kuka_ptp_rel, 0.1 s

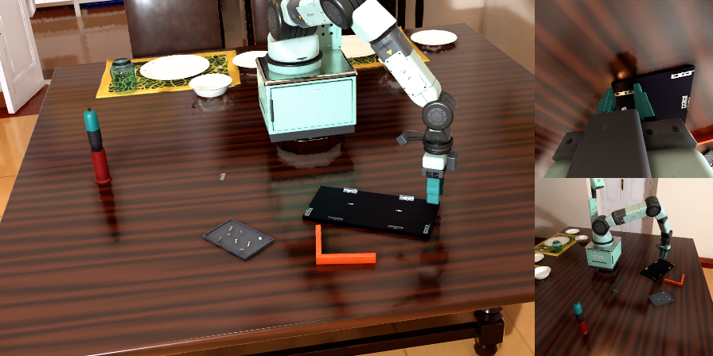R joints -10 65 29 90 -45 38 3, 463 229 45, 0 1 -100, 85 -53 0, 35. Camera 1885 -324 947, -87 9 -49, 14 99 -6

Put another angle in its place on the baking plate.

PTP_REL {A1 -0.09, A2 0.29, A3 -0.10, A4 -0.12, A5 -0.14, A6 -0.17, A7 -0.29}
GRIP(26.9)
